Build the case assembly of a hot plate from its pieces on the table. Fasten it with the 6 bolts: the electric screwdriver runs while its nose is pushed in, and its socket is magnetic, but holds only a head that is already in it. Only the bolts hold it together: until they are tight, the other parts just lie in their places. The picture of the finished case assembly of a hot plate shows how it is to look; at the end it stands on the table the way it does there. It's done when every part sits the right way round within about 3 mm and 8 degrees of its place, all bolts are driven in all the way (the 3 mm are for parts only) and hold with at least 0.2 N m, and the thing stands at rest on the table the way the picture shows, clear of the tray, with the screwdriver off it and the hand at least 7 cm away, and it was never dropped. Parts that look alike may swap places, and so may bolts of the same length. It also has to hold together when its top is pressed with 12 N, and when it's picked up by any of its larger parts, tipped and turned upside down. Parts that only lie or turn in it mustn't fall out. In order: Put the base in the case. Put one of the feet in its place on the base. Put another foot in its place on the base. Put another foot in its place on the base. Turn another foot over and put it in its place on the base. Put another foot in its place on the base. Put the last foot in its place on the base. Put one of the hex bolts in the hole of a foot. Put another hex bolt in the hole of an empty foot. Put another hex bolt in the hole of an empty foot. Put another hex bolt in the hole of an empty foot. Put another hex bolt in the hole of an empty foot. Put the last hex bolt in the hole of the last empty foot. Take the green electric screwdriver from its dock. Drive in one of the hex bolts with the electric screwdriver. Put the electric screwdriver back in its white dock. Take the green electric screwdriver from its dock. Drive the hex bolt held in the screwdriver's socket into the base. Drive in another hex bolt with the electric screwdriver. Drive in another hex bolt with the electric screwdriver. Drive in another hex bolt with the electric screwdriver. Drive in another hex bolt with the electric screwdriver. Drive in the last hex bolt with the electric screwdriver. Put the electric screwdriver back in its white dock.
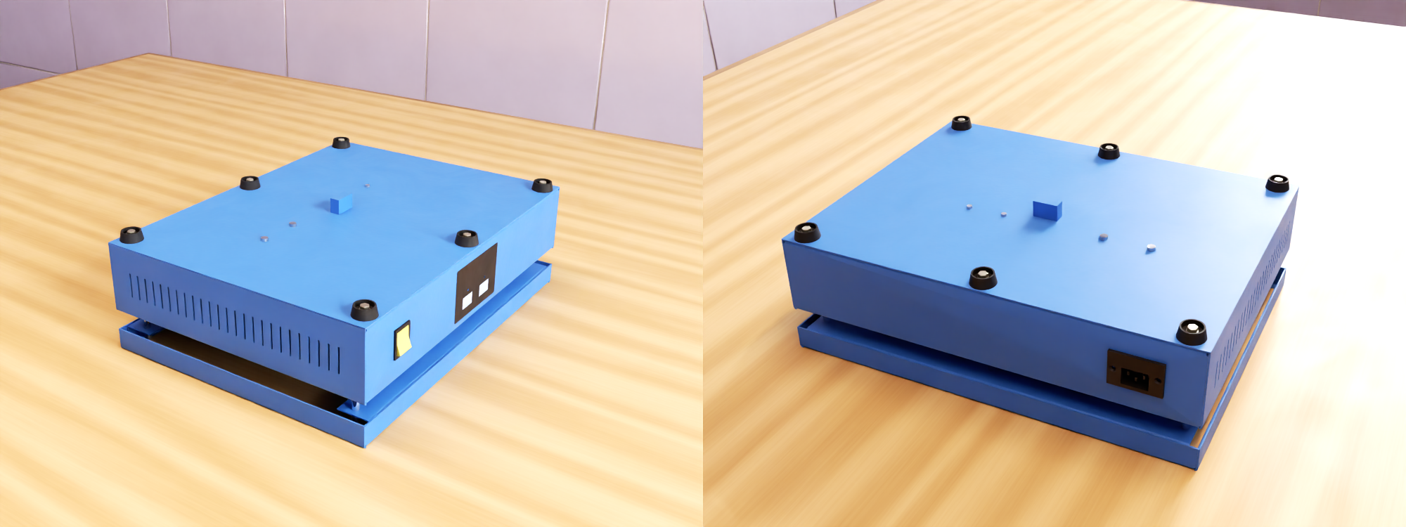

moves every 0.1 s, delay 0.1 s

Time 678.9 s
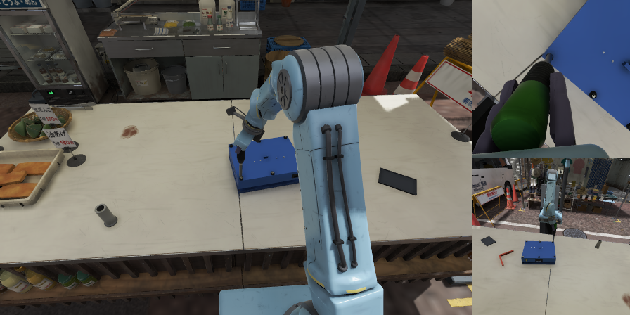C545 R510637398469594515544500590031e534540326

hold
hold
R500499499
hold
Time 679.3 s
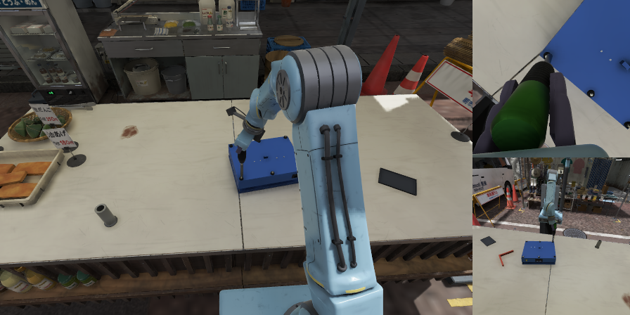C545 R510637398470594515544499590031e534540326

hold
hold
hold
hold
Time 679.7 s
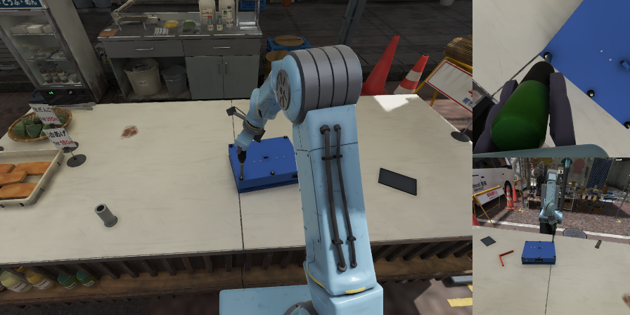C545 R510637398470594515544499590031e534540326

hold
hold
R500501499
R500503499
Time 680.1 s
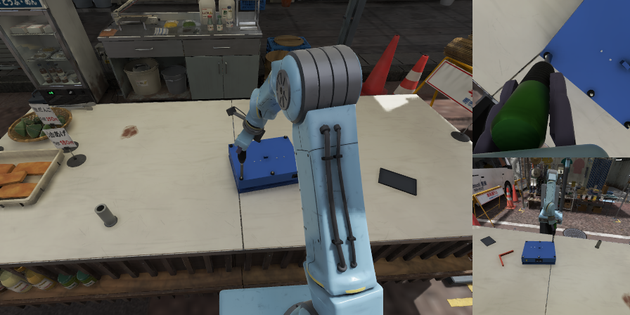C545 R510637398470594515544499590031e534540326

R500505499e502506501
R500499500500500500500e500500500
hold
hold
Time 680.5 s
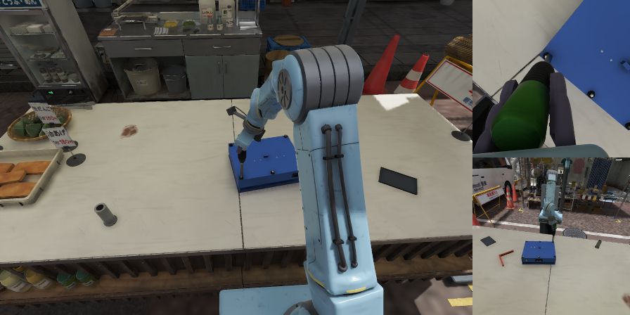C545 R510637398470594515544499590031e534540326

hold
hold
hold
hold
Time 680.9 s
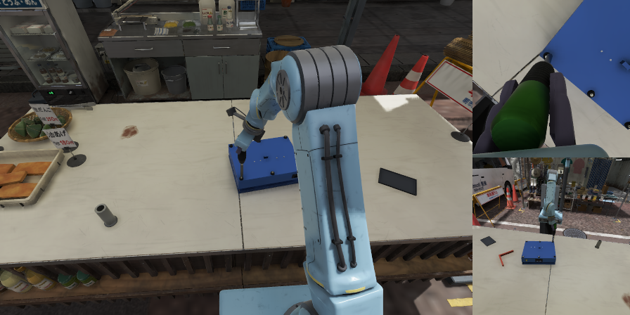C545 R510638398470594515544499590031e534540326

hold
hold
hold
hold
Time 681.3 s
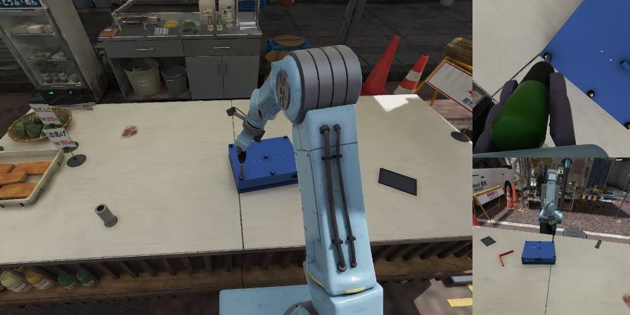C545 R510638398470594515544499590031e534540326

hold
R500498499
R501497498
R503495496
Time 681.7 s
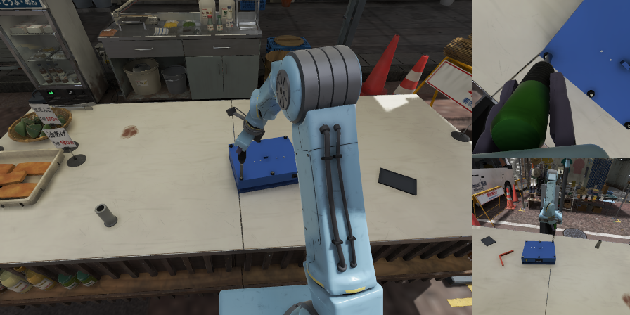C545 R510638398470594516544499590031e534540325

R505493492
R505493490498500501500
R504496492
R502497495
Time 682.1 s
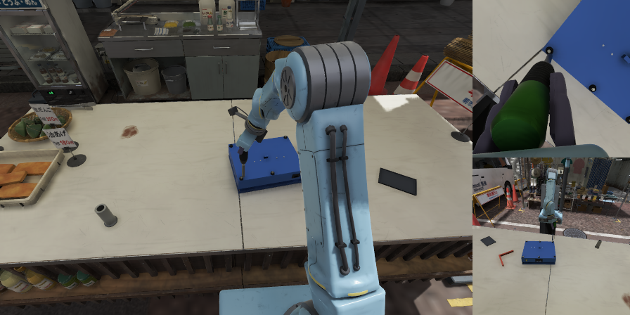C545 R512635395470594515544500590031e535537323

hold
hold
hold
hold
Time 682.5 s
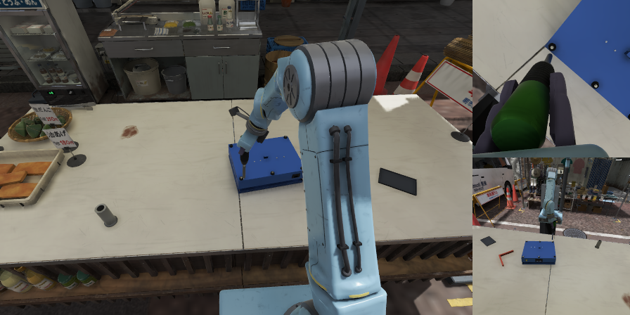C545 R512635394470594515544500590031e536537322

hold
hold
hold
hold
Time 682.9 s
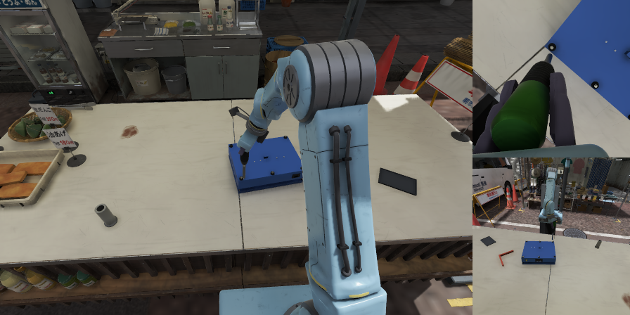C545 R512635394470594515544500590031e536537322

hold
hold
hold
hold
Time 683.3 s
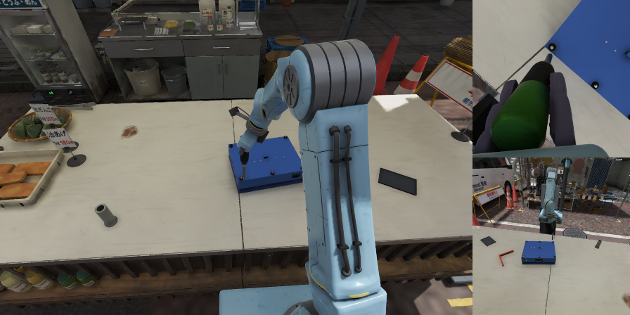C545 R512635394470594515544500590031e536537322

hold
R499500501
R498501503
R496502505
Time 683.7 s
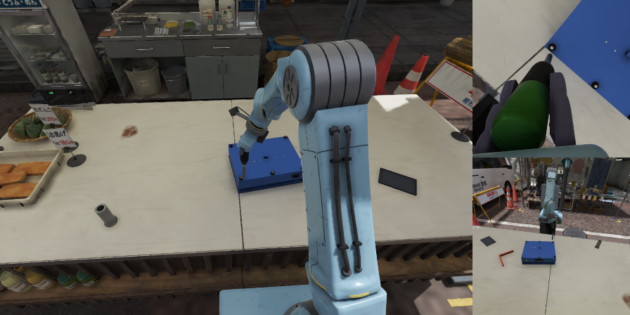C545 R512635394470594515544500590031e535537323

R495502506
R495503505
R497504504
R498503502
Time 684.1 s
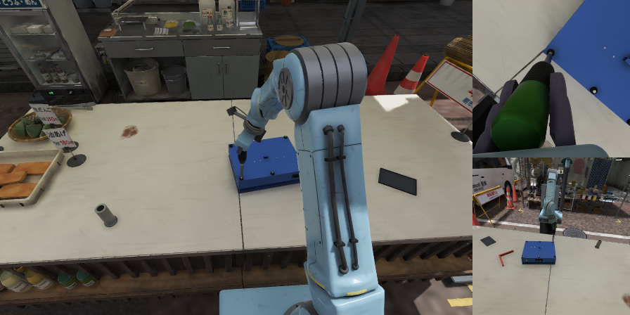C545 R510637396470594514544501590031e534539325

R500502501
R500502501
hold
hold
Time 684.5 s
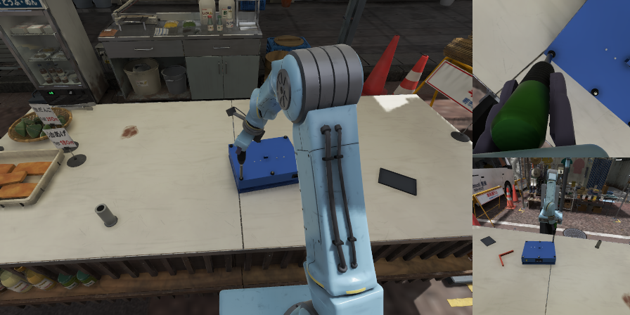C545 R510637397470594514544501590031e534540325

hold
hold
hold
hold
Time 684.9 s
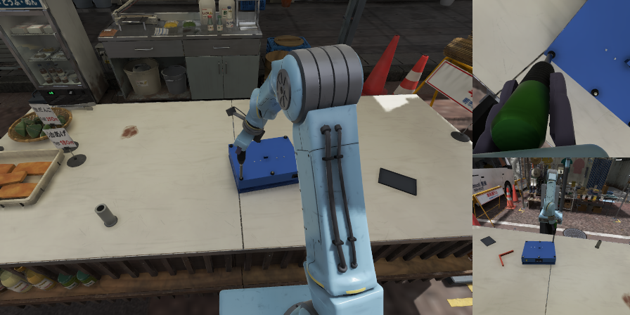C545 R510637397469594514544501590031e534540325

hold
hold
hold
hold
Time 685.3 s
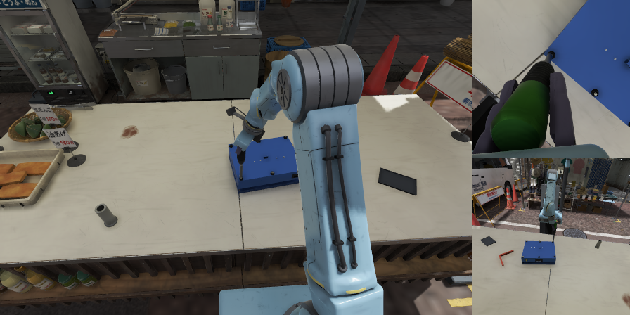C545 R510637397469594514544501590031e534540325

R501501501
R502501502
hold
hold
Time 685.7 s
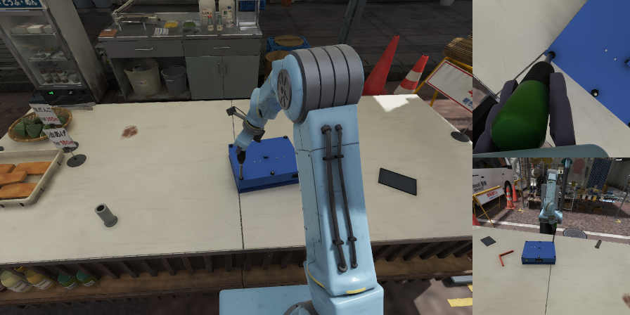C545 R510637397469594513544502590031e534540326

R501501501
hold
hold
hold
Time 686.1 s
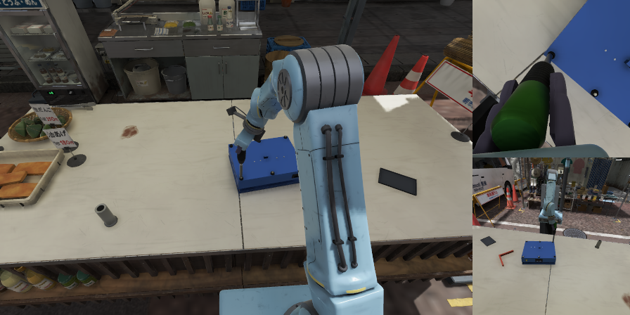C545 R510637397469594514544502590031e534540326

hold
hold
hold
hold
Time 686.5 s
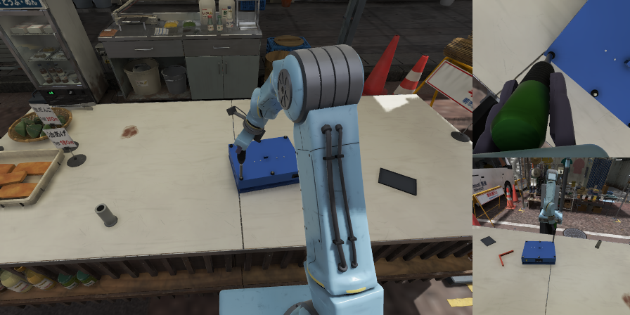C545 R510637397469594513544502590031e535540326

hold
R502501501
R503501502
hold
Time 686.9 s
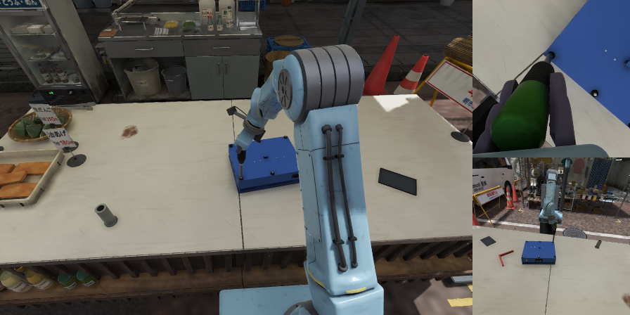C545 R510637397468594513544502590031e535540326

hold
hold
hold
hold
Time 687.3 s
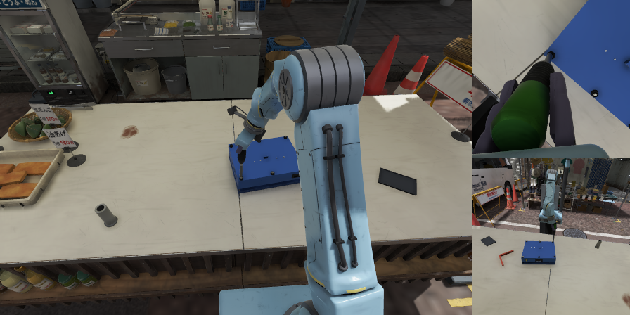C545 R510637397468594513544502590031e535540326

R502501501
hold
hold
hold
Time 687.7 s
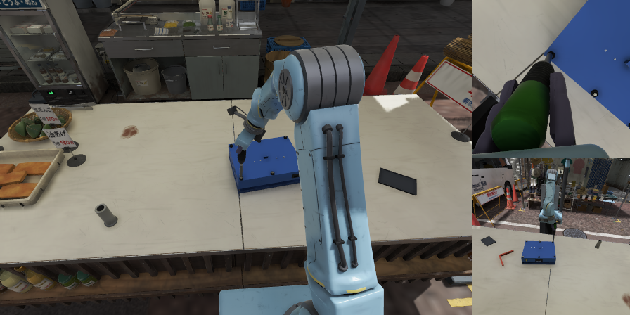C545 R510637397468594513544502590031e535540326

hold
hold
R502502501
R502505501
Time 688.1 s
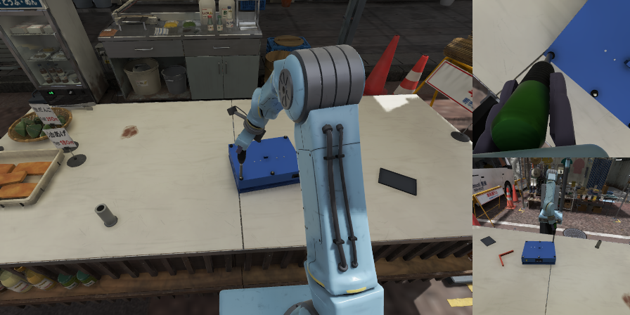C545 R510637397468594513544502590031e535540326

R502508501e498506499
R502509501
R502506501
R500498500500500500500
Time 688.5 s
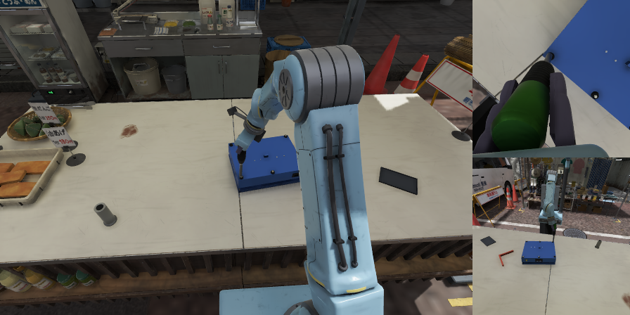C545 R510637398469594514544501590030e535540326

hold
hold
hold
hold
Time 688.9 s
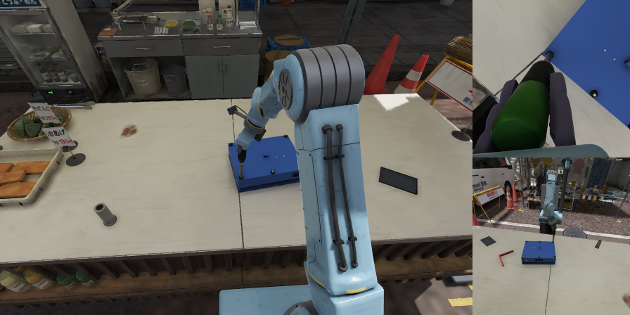C545 R510636398469594514544502590030e535540326

hold
hold
hold
hold
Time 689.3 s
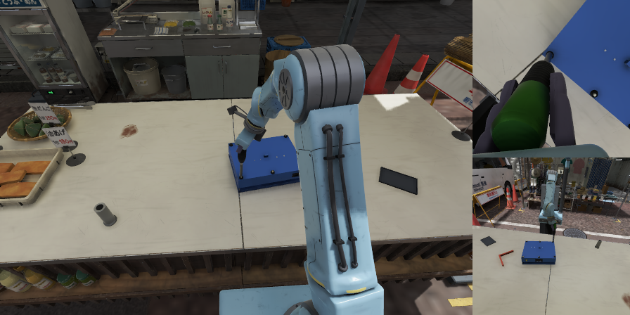C545 R510636398469594514544502590030e535540326

hold
hold
hold
R498501500500495501500
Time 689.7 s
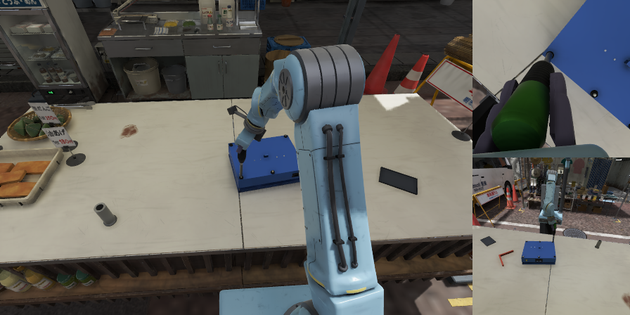C545 R510636398469594513544502590030e535540326

R496501501500487501500
R496500501500483501500
R496500501501481501500
R496500500501481501500
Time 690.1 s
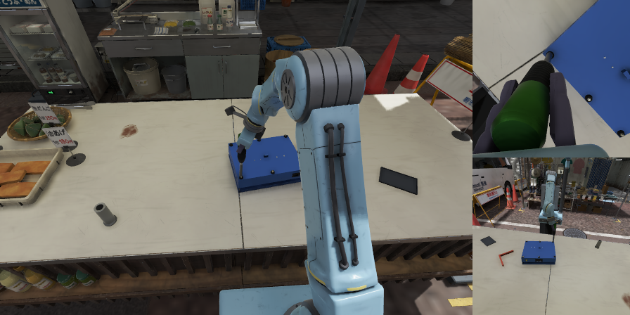C545 R509636398466594507526502597030e537542328

R496500500500482501500
R496500500500482500500
R496500500501482501500
R497500499500482501500
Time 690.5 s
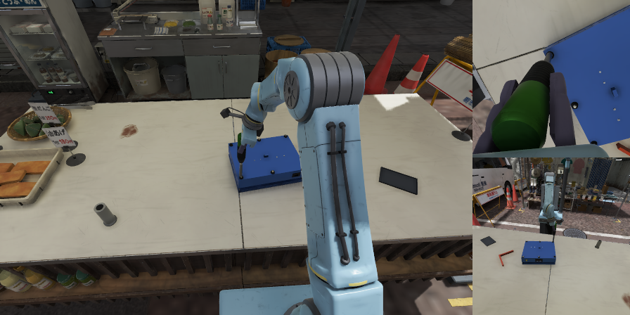C545 R508636397466594497498503600030e539545332

R496500499500481501500
R497500499501482501500
R497500499500482501500
R497499499500482501500
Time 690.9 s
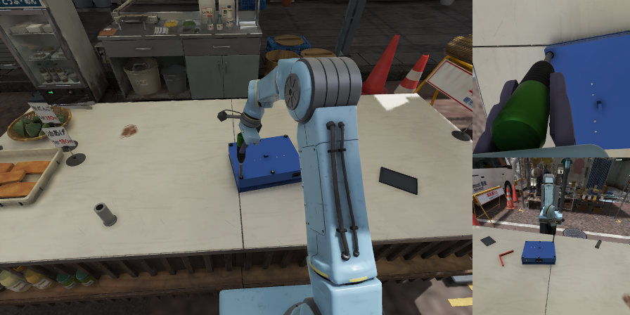C545 R507636397468594488471503596030e540548335

R497500498500482500500
R497500497501482500500
R497499498500482501500
R499499499500487500500
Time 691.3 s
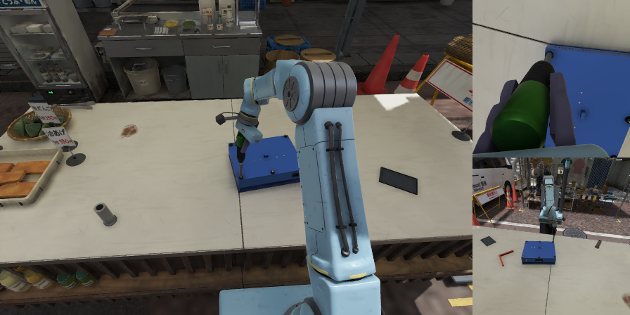C545 R506636396473594479446503584030e540551338

hold
hold
hold
R500500500e491499499
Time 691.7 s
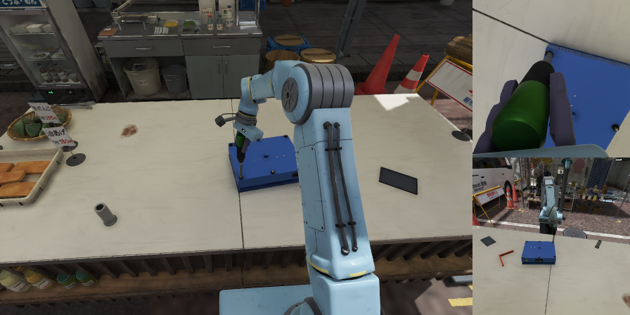C545 R505636396474594477439502579030e539551338

hold
hold
hold
hold
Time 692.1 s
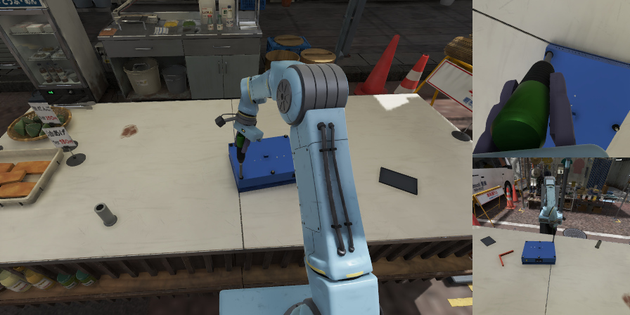C545 R505637396474594477439503579030e537551338

hold
hold
R500499500
R500497500500502500500
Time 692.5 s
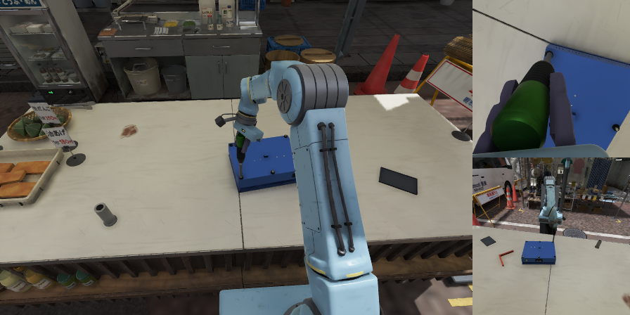C545 R505637396474594477439503579030e537551338

R501496500500507500500
R504495499500519500500
R507495498500530500500
R509495497500539500500
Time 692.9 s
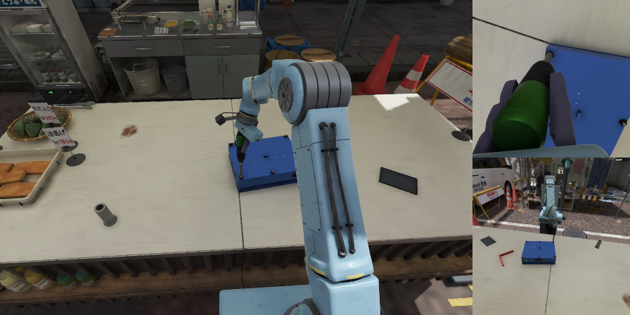C545 R507635396470594483456502590030e538547334

R509495497501545500500
R510496497501545500500
R510496496501542499500
R508497497500531499500
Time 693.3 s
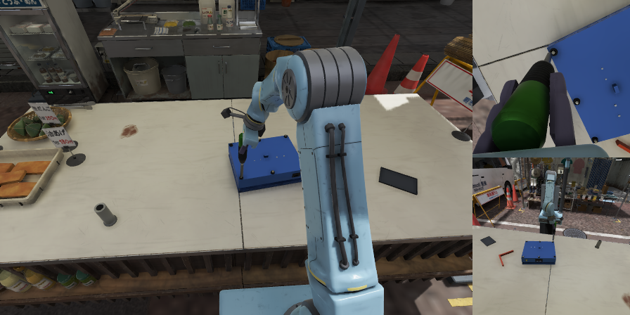C545 R510634395466594506519501598030e535538324

R505497498500520500500
R503499500500510500500
hold
hold
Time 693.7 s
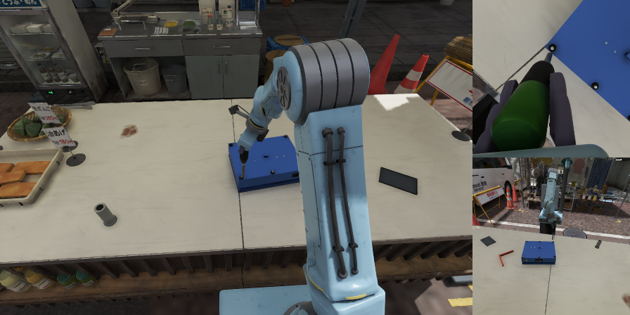C545 R512633394470594515544500590030e533536321

hold
hold
hold
hold
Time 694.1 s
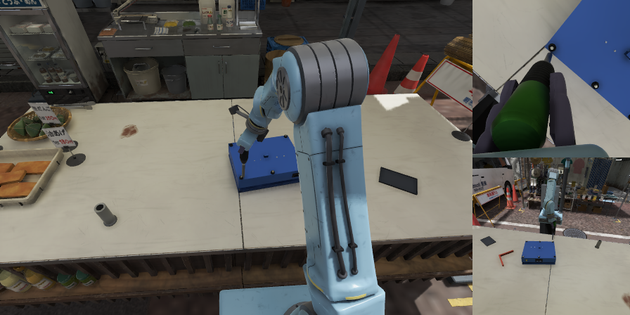C545 R512633394470594515544500590030e533537321

hold
hold
hold
hold
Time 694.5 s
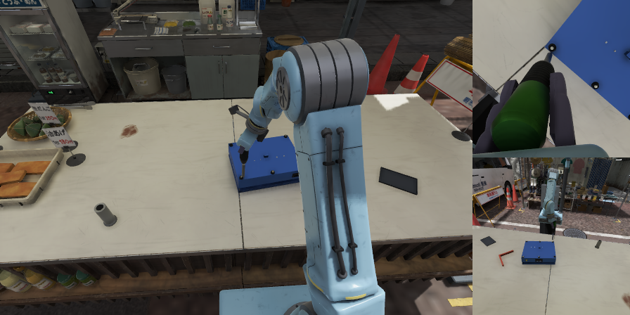C545 R512633394470594515544500590030e533537321

hold
hold
R499500501
R497501503
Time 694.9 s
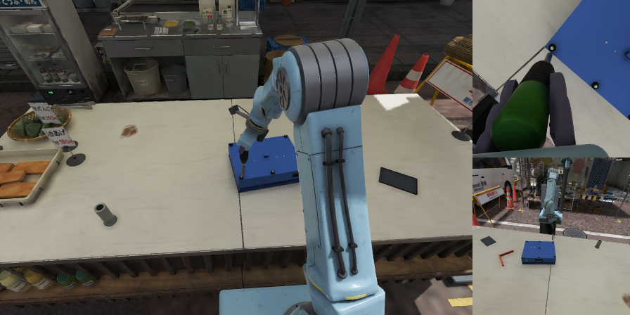C545 R512633394470594515544500590030e533537321

R496503505500500501500
R496505506
R497504504
R499503502
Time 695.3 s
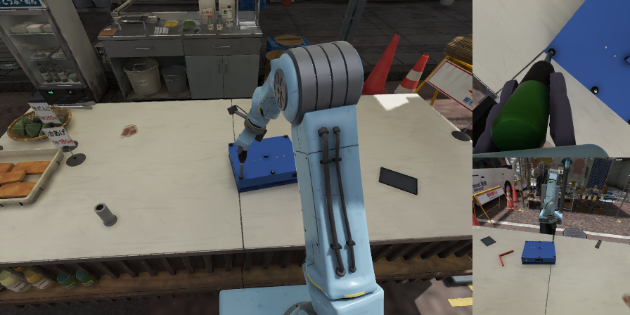C545 R510635396469594515544500590030e532538323

R499504501
hold
hold
hold
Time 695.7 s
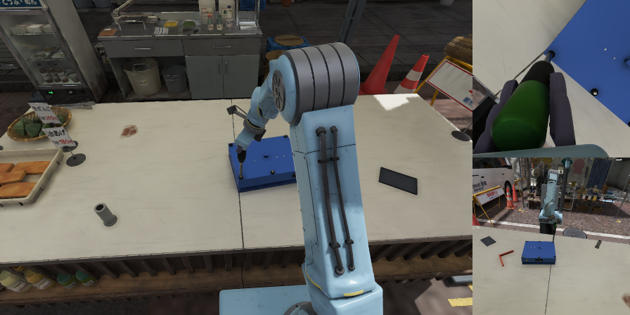C545 R510635396469594515544500590030e532539324

hold
hold
hold
hold
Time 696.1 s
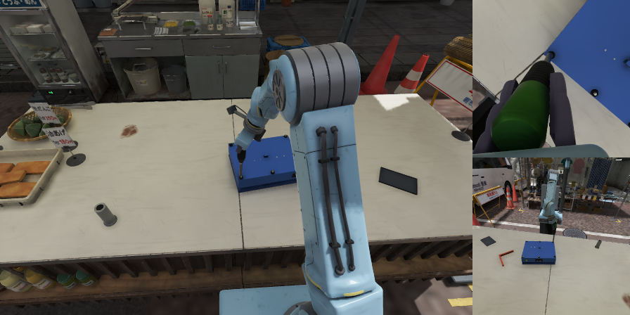C545 R510635397468594515544500590030e532539324

hold
hold
hold
R502502500
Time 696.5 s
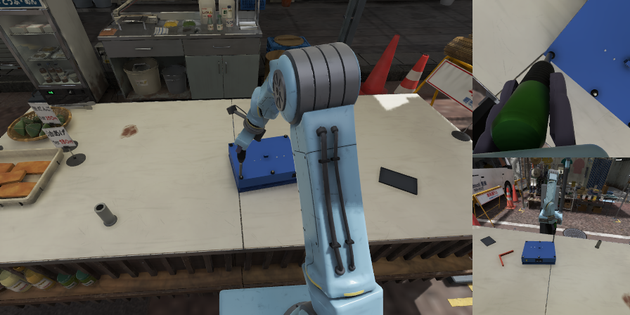C545 R510635397468594515544500590030e532539324

R503502500
hold
R502503500
hold
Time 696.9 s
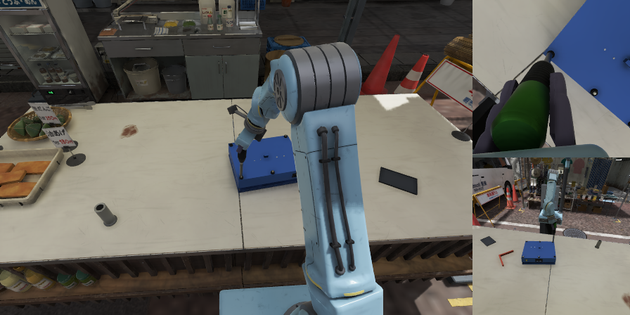C545 R511635397468594515544501590030e532539324

hold
hold
hold
hold
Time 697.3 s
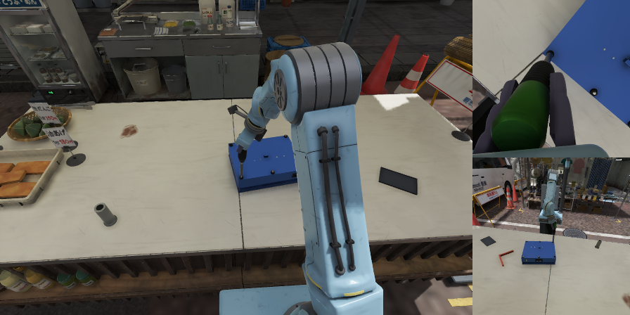C545 R511635397468594515544500590030e533539324

hold
hold
hold
hold
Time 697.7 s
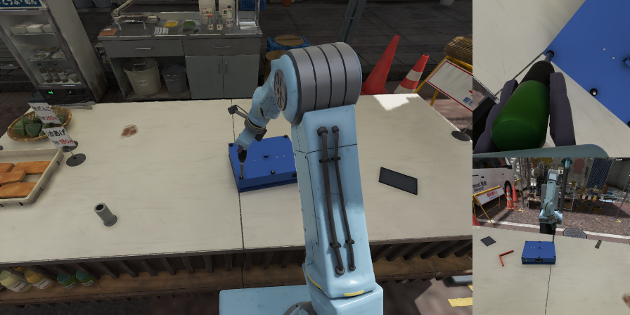C545 R511635397468594515544500590030e533539324

hold
hold
hold
R501502500
